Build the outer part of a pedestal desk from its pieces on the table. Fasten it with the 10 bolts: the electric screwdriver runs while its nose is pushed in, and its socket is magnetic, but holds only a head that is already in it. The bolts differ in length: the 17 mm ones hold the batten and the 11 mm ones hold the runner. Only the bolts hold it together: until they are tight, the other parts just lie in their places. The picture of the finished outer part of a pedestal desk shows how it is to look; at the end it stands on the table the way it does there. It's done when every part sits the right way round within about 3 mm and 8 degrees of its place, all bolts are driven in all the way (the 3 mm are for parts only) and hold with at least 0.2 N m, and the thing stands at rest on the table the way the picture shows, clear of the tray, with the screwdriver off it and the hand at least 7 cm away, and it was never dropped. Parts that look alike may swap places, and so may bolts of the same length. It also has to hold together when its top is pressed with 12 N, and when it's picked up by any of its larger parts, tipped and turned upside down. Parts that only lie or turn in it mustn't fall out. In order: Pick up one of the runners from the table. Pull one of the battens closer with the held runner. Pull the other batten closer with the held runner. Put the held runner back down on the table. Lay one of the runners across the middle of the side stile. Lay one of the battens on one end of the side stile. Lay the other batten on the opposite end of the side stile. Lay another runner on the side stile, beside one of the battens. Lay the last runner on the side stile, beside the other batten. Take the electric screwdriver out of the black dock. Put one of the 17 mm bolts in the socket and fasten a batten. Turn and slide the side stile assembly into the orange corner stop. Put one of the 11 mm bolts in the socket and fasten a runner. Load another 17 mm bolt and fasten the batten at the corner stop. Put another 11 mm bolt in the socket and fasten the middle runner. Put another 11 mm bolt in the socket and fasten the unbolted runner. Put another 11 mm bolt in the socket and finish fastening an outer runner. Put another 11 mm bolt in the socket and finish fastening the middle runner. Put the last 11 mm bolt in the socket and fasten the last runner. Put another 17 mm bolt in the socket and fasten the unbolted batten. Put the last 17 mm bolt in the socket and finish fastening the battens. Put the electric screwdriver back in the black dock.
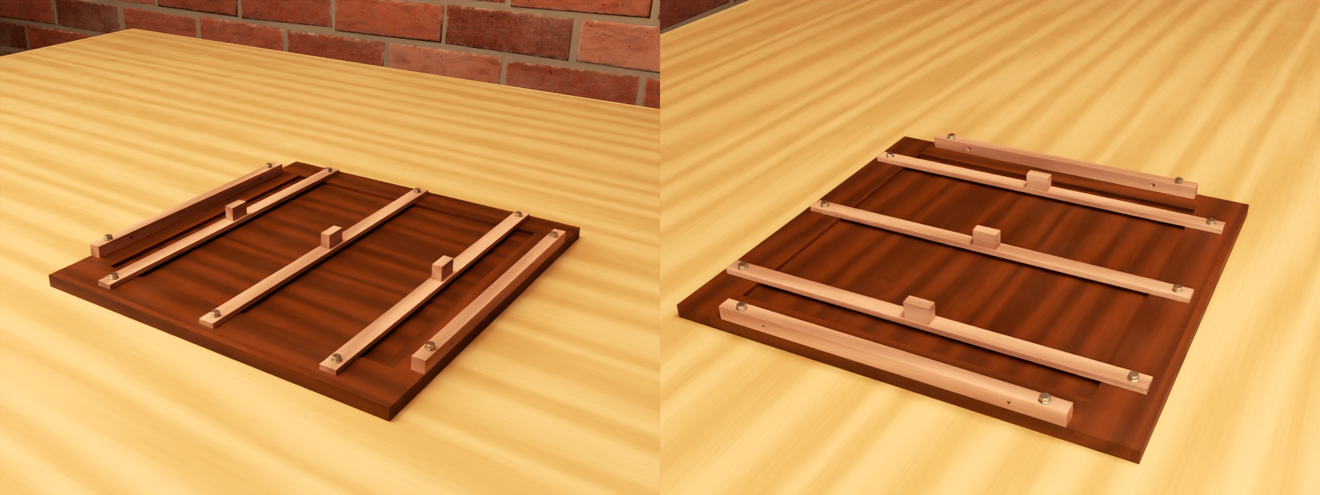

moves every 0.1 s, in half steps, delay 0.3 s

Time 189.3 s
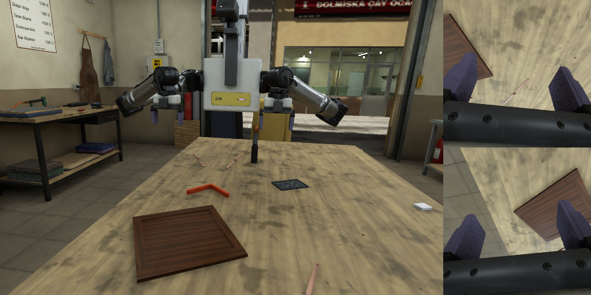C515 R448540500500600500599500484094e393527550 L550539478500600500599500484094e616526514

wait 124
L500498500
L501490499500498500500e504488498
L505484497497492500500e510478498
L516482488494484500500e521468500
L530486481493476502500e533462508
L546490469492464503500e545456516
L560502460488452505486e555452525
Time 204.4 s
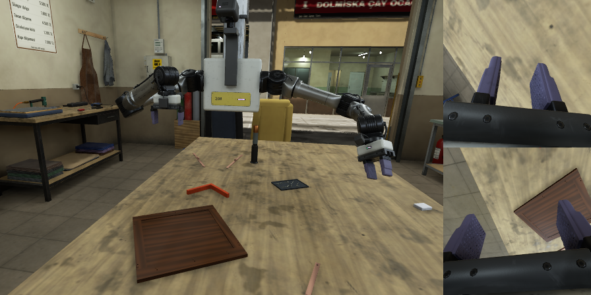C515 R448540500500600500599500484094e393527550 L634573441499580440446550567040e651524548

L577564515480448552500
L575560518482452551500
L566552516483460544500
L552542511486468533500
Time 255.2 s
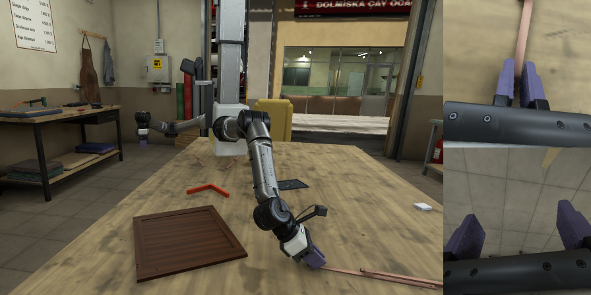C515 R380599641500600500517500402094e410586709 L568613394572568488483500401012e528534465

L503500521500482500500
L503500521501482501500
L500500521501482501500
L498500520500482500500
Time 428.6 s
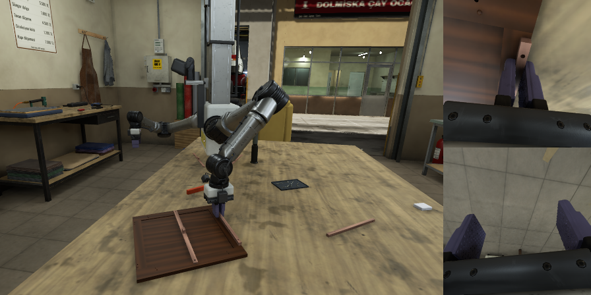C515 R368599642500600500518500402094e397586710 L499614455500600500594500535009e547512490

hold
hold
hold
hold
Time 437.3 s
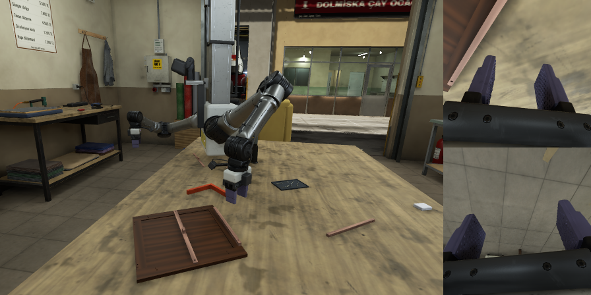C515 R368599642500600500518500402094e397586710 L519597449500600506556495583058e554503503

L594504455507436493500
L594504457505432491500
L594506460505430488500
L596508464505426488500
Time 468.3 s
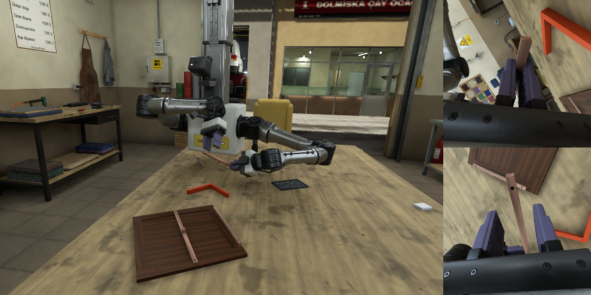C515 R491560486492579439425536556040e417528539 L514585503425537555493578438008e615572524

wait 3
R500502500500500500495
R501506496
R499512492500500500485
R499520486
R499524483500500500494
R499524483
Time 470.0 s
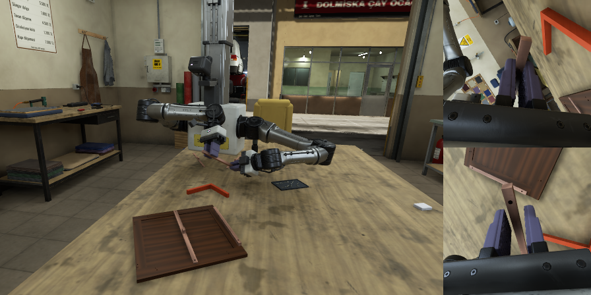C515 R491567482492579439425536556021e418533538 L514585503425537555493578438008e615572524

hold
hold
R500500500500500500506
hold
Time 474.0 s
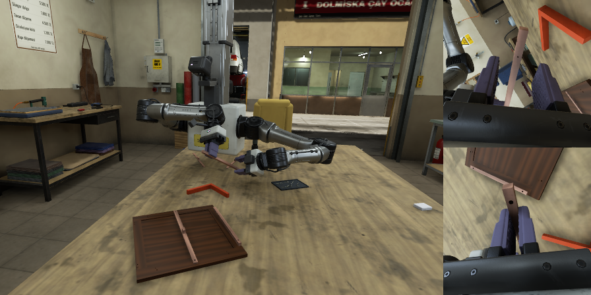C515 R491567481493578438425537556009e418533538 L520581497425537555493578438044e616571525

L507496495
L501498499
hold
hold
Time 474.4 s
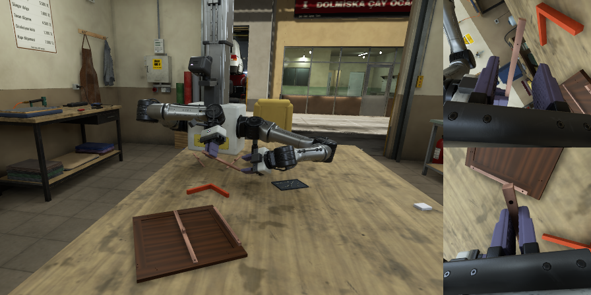C515 R491567481493578438425537556009e418533538 L525579494425537555493578438044e617570526

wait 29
R500496503
R500492506
R502486510
R502482513
R502482515
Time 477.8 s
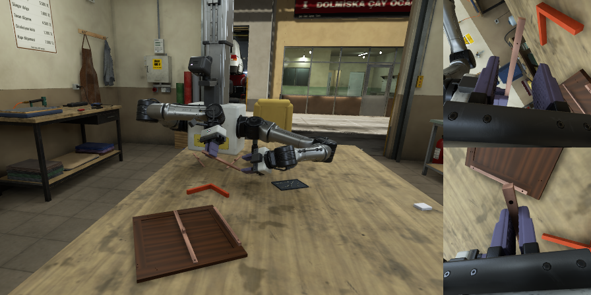C515 R491567482493578438425537556009e418532538 L525579494425537555493578438044e617570526

R501484514
R501486511
R501488508
hold
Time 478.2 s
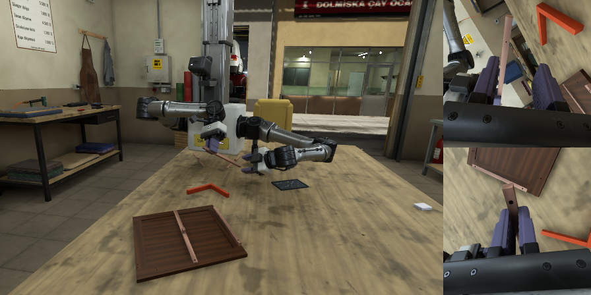C515 R491563485493578438425537556009e417530539 L525579494425537555493578438044e617570526

hold
R500500500
hold
hold
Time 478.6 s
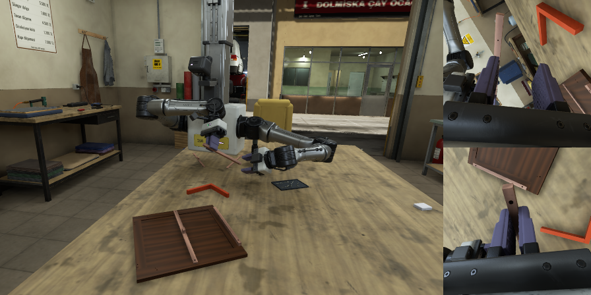C515 R491562486493578438425537556009e417529539 L525579494425537555493578438044e617570526

hold
R500494500 L500496500
R500484500e501480501 L500486500e500484500
R500472500e500466500 L500472500e500468500
R500460500e501456499 L500458500e500456500
R500452500e501450499 L500450497e499450499
R500442500e500440500 L500442500e499440499
R500434500e501434499 L500436500e500432500
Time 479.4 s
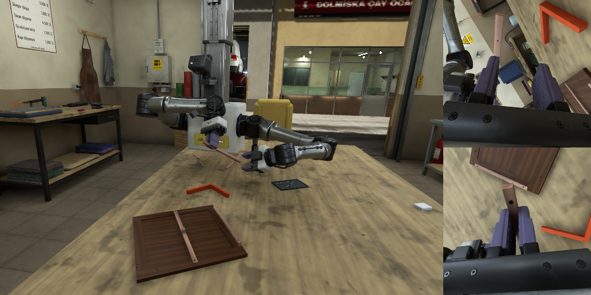C515 R491557486493578438425537556009e417523539 L525575494425537555493578438044e617564526

R500430500e500428497 L500430500e499428501
R500426500e500424494 L500426500e499426501
R500426500e499424492 L500426500e497426503
R500430500e498426487 L500430500e497428503
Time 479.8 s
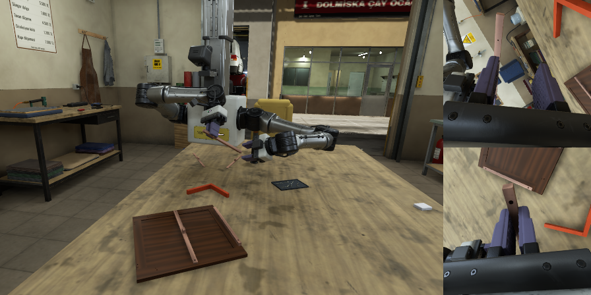C515 R491545486493578438425537556009e417510540 L525563494425537555493578438044e617551525

R500436500e496428486 L501436499e496434504
R500442500e496434483 L501444499e496442504
R500452500e494444479 L500452500e496452504
R500464500e494456479 L499462501e496464504
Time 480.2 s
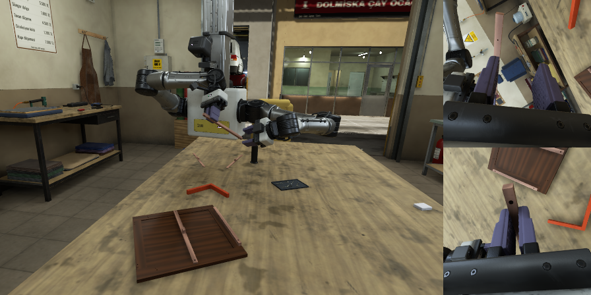C515 R491530486493578438425537555009e418496541 L525548494425537555493578438044e617536525

R500478500e494468479 L499476501e496476504
R500490500e495480482
Le496498504
Re498498490
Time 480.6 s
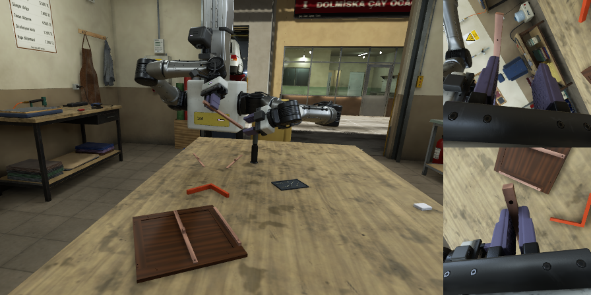C515 R491521486493578438425537556009e418488541 L525538494425537555493578438044e617528525

hold
L500498500
hold
B500500501
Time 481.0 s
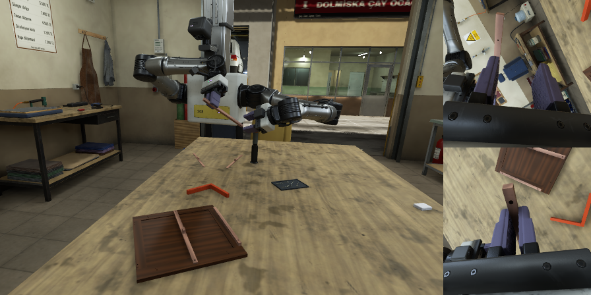C515 R491520486493578438425537556009e417487539 L525538494425537555493578438044e617528526

B500498508
R500498500 B501496519
B502493533
B501491545
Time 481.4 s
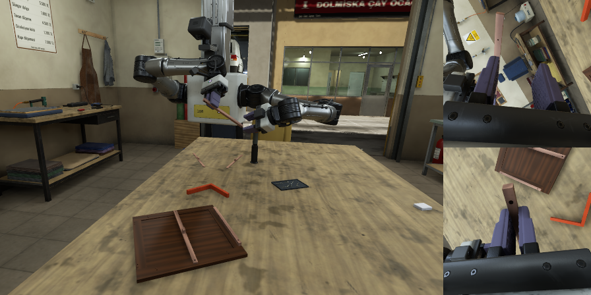C515 R492520486493578438425537555009e418487538 L525538494425537555493578438044e617528527

B501488556
B502486564
B501484571
B500483577
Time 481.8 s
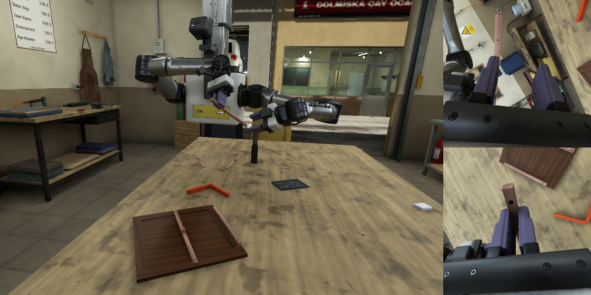C515 R502520487499578438420537548009e424487530 L534538498420537547499578438044e624528542

B499483580
B498483581
B497483580
B497483577
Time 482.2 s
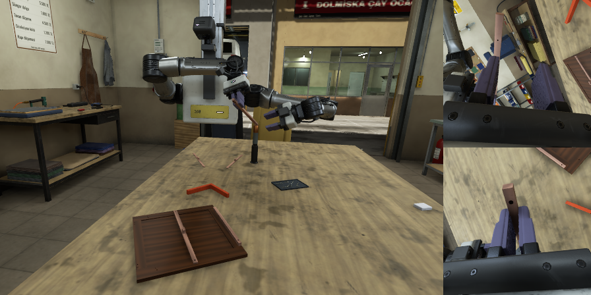C515 R522520493512578439412537530009e437487519 L551538511412537529512578439044e630528574

B496485571
B495487564
B495489555
B496491545
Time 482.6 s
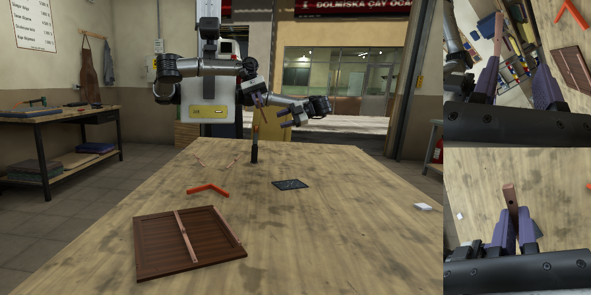C515 R542520506525578443407537509009e453487512 L566538530408537509526578443044e629528608

B497494533
B498497521
hold
hold
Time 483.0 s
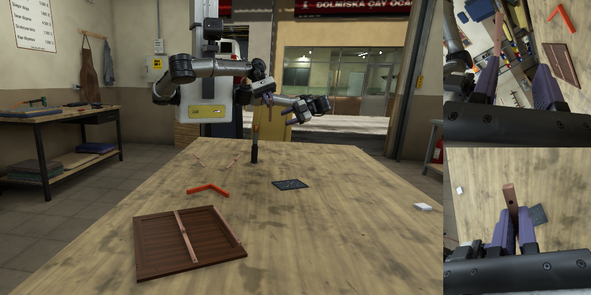C515 R554520518534578448407537495009e464487511 L574538545407537495534578448044e625528629

hold
hold
hold
hold
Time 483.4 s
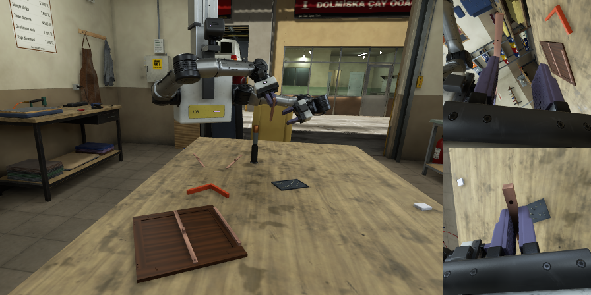C515 R556520520535578449407537493009e465487511 L575538547407537493535578449044e624528632

hold
hold
hold
hold
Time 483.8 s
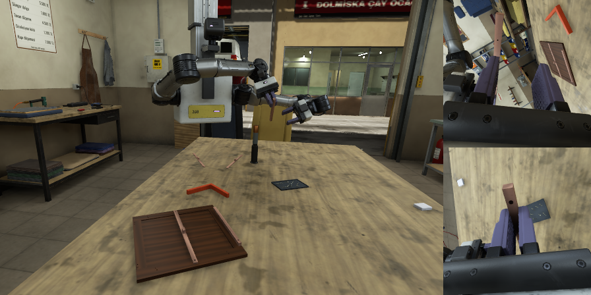C515 R556520520535578449407537493009e465487511 L575538547407537493535578449044e624528632

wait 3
R499502499
R491506495501504499500
R482512490505508497500
R468522482511516494500
R452532473516524491500
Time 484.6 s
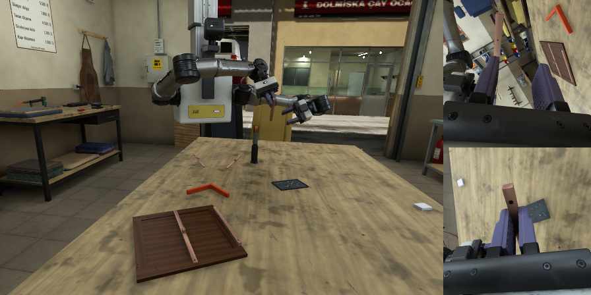C515 R555520519535578449407537493009e464487510 L575538547407537493535578449044e624528632

R435542461520532486500
R425548452523536486500
R420554448525540484500
R420554448525542484500
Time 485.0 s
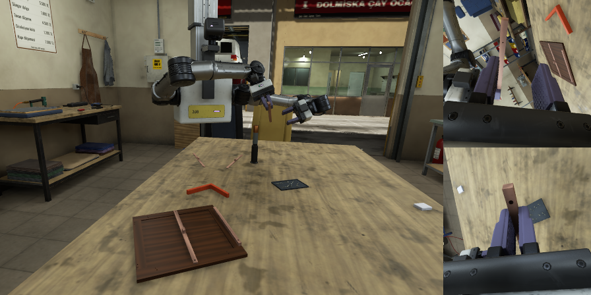C515 R548525515533581451410542509009e456493504 L575538547407537493535578449044e624528632

R422552449525542487500
R420552448525542487500e417542480
R419552450525544487500
R418554451523544489500
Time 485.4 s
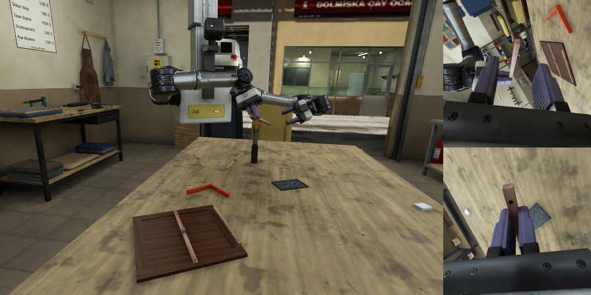C515 R531536505529585456422548541009e439504498 L575538547407537493535578449044e624528632

R421556451522544490500
R422556449521544489500
R419556447521546489500
R419554447521546492500
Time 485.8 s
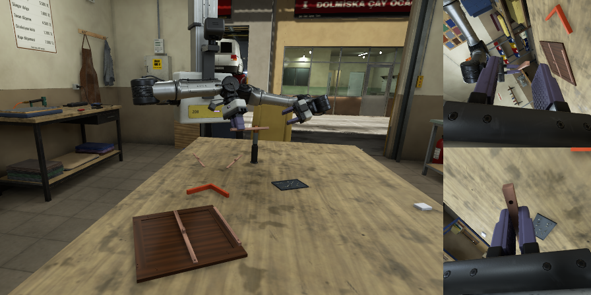C515 R514547494524590463444544570009e422513495 L575538547407537493535578449044e624528632

R420552448519546493500
R420552448519546493500e431528514
R419554450519548493500
R419552450518548495500
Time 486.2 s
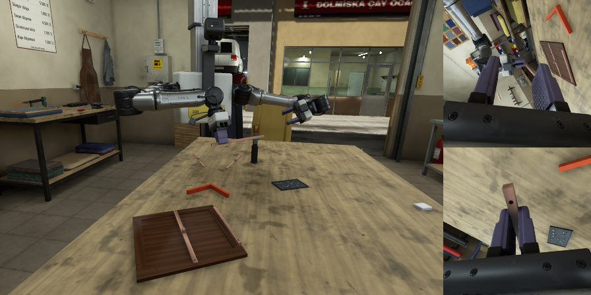C515 R498559484520593469473535590009e406522497 L575538547407537493535578449044e624528632

R419552450517548496500
R422550449517548496500
R420552448517548496500
R419552447515548498500e460514518
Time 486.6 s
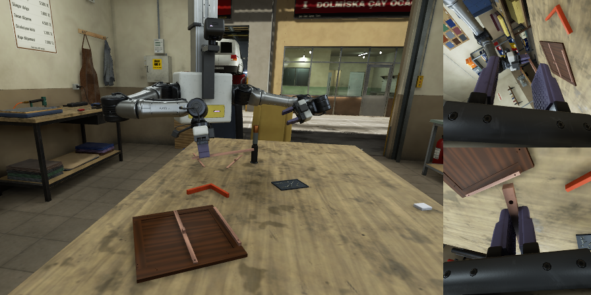C515 R481570474515596476507523597009e393527500 L575538547407537493535578449044e624528632

R418552451514548499500
R421550454514548499500
R421552454513548501500
R421554451513550501500
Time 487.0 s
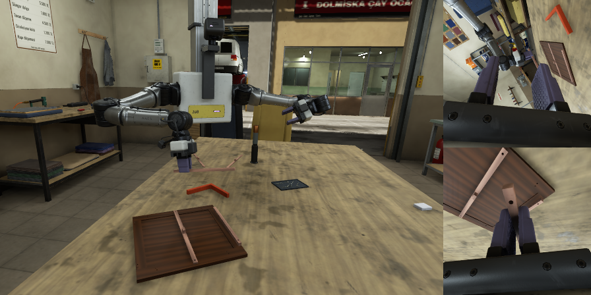C515 R465580463510598484541511591009e385531504 L575538547407537493535578449044e624528632

R419556450511550502500
R419556450511548502500e496514504
R424556454510546504500
R432552456510542504500
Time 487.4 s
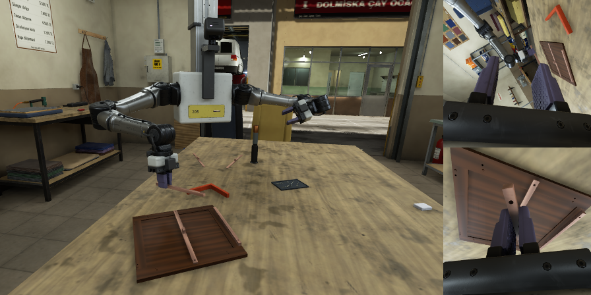C515 R448591453505599491570503571009e381535507 L575538547407537493535578449044e624528632

R445544465507536504500
R460536473504528504500
R475526483503516503500
R487518491501508501500
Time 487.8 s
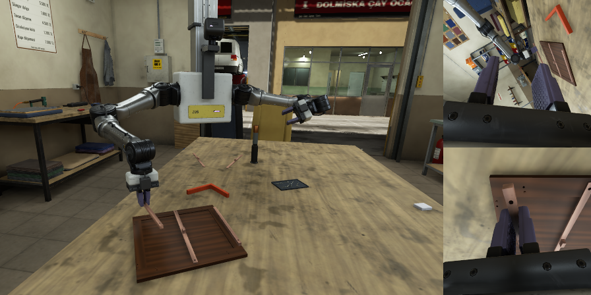C515 R433603444501600498589500546009e383538507 L575538547407537493535578449044e624528632

hold
R499502499
hold
R500500500
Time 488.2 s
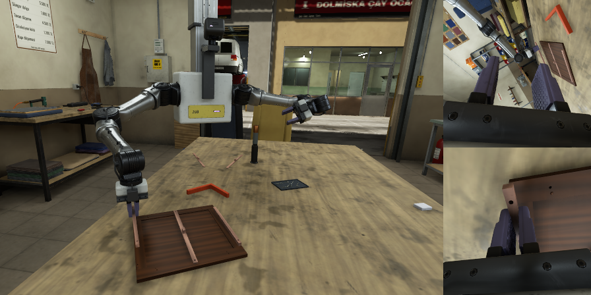C515 R428608441499600500593501536009e385540506 L575538547407537493535578449044e624528632

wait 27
R501500499
R504502493
R507504483500502500500
R514508469
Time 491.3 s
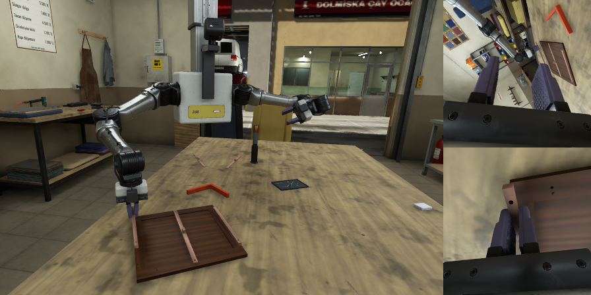C515 R428608441499600500593501536009e385540506 L575538547407537493535578449044e624528632

R516510461500502500500
R517512459
R515512468500502500500
R509510478
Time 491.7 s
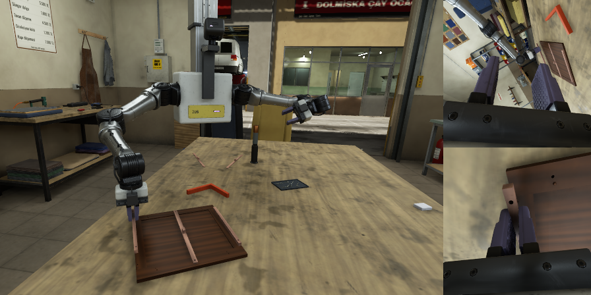C515 R430609435499600500594500535009e392542504 L575538547407537493535578449044e624528632

R503508487
hold
hold
hold
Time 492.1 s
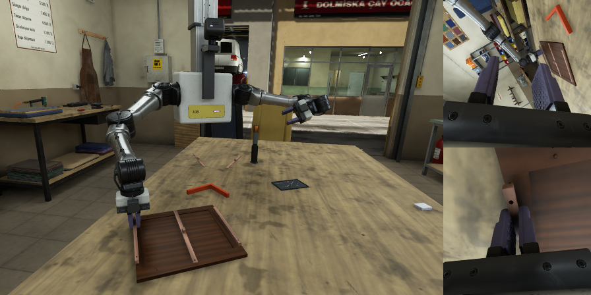C515 R432611430500600500594500534009e401543502 L575538547407537493535578449044e624528632

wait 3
R500504500
R500506500
R500508500
R500506500
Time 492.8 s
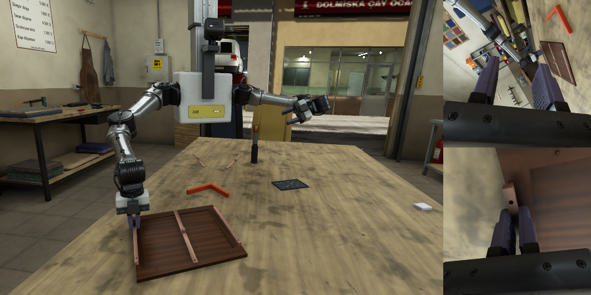C515 R433611430499600500594500534009e402543502 L575538547407537493535578449044e624528632

R500506500
R499506501
R499506501
R499506499
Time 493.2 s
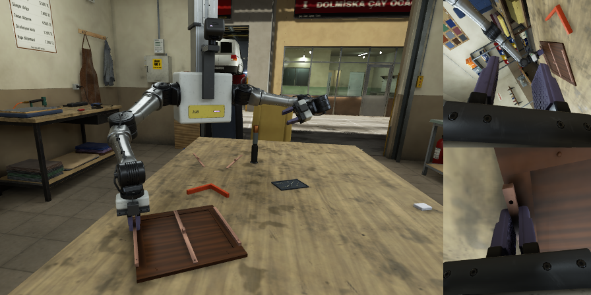C515 R433613430499600500594500534009e402544502 L575538547407537493535578449044e624528632

R499506499
R500506500
R500498500
hold
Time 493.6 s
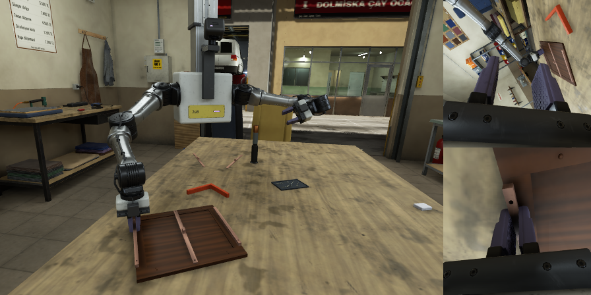C515 R432614430500600500594500534009e402545502 L575538547407537493535578449044e624528632

hold
hold
R500500500
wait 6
R500498500
R501496499
R501498499
R501502499
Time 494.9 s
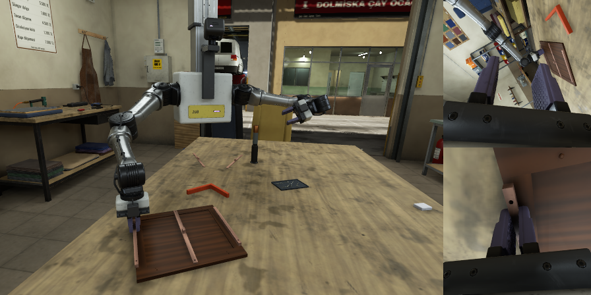C515 R432614430499600500594500534009e402545502 L575538547407537493535578449044e624528632

hold
R500502500
hold
R500502500
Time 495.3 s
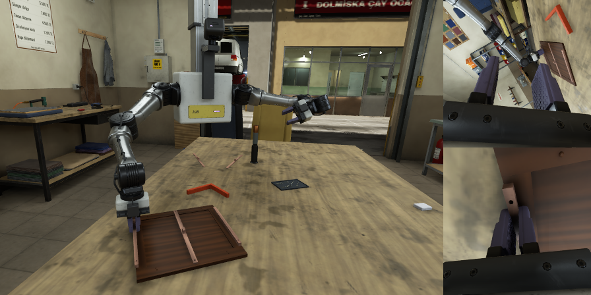C515 R433614430499600500594500534009e403545502 L575538547407537493535578449044e624528632

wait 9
R501500499
R501498499499498499500
hold
R501502499
R500504500
R500506500
hold
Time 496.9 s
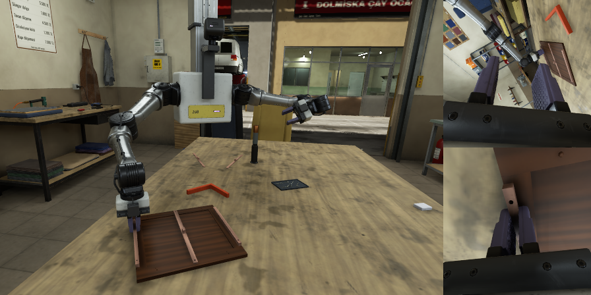C515 R433614430500600500594500535009e403545502 L575538547407537493535578449044e624528632

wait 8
R500506500
hold
R499508499
hold
R499508499500500500514
hold
hold
R500508500
